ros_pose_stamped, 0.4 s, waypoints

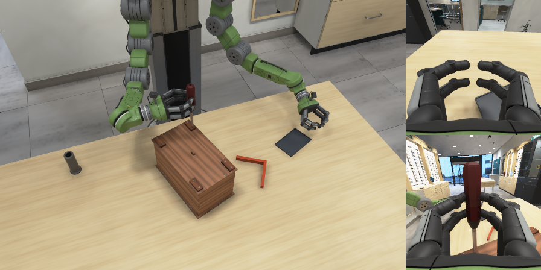R 542 -130 1106, 3 100 9, 100 -3 -3, 18, tips 19 -17 145, 18 16 145, -18 17 145, -18 -17 145. L 652 426 859, 97 0 -26, 0 -100 0, 12, tips 18 14 131, 18 -14 130, -18 -14 130, -18 14 130. Base. Camera 1420 -403 1988, -61 23 -76, 34 94 0
right_pose: {position: {x: 0.5420, y: -0.1298, z: 1.1059}, orientation: {x: -0.492, y: -0.463, z: -0.523, w: 0.520}}
right_gripper: {position: 0.0178}
right_thumb: {thumb_x: 0.0189, thumb_y: -0.0175, thumb_z: 0.1447}
right_index: {index_x: 0.0184, index_y: 0.0163, index_z: 0.1451}
right_middle: {middle_x: -0.0184, middle_y: 0.0166, middle_z: 0.1453}
right_ring: {ring_x: -0.0184, ring_y: -0.0171, ring_z: 0.1447}
left_pose: {position: {x: 0.6517, y: 0.4260, z: 0.8590}, orientation: {x: -0.793, y: 0.002, z: -0.610, w: 0.000}}
left_gripper: {position: 0.0116}
left_thumb: {thumb_x: 0.0184, thumb_y: 0.0138, thumb_z: 0.1306}
left_index: {index_x: 0.0184, index_y: -0.0137, index_z: 0.1305}
left_middle: {middle_x: -0.0184, middle_y: -0.0138, middle_z: 0.1305}
left_ring: {ring_x: -0.0184, ring_y: 0.0138, ring_z: 0.1305}
base: {forward: 0.0000, left: 0.0000, turn_left: 0.000}

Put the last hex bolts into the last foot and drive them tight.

right_pose: {position: {x: 0.5419, y: -0.1297, z: 1.1065}, orientation: {x: -0.492, y: -0.463, z: -0.523, w: 0.520}}
right_gripper: {position: 0.0028}
right_thumb: {thumb_x: 0.0190, thumb_y: 0.0044, thumb_z: 0.1338}
right_index: {index_x: 0.0174, index_y: -0.0167, index_z: 0.1271}
right_middle: {middle_x: -0.0194, middle_y: -0.0164, middle_z: 0.1273}
right_ring: {ring_x: -0.0194, ring_y: 0.0159, ring_z: 0.1267}
left_pose: {position: {x: 0.6516, y: 0.4261, z: 0.8590}, orientation: {x: -0.793, y: 0.002, z: -0.610, w: 0.000}}
left_index: {index_x: 0.0184, index_y: -0.0135, index_z: 0.1309}
left_middle: {middle_x: -0.0184, middle_y: -0.0138, middle_z: 0.1304}
left_ring: {ring_x: -0.0184, ring_y: 0.0140, ring_z: 0.1305}
